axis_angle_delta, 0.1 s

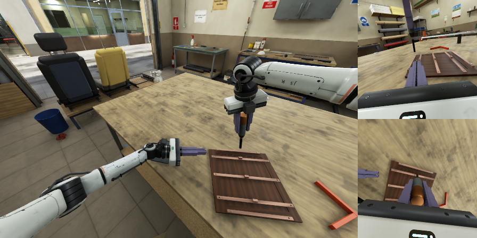R 579 -177 980, 10 -26 -96, 23 -93 28, 30. L 531 -31 843, 24 -97 -7, -97 -24 0, 2. Base. Camera 155 17 1334, 77 15 -62, 20 -98 0

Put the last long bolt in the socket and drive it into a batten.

right position: -1.4 4.5 1.8; rotation: 0.93 0.37 -0.01 5.6; gripper: 0.0
left position: 0.0 0.0 0.0; gripper: 0.0
base: 0.0 0.0 0.0
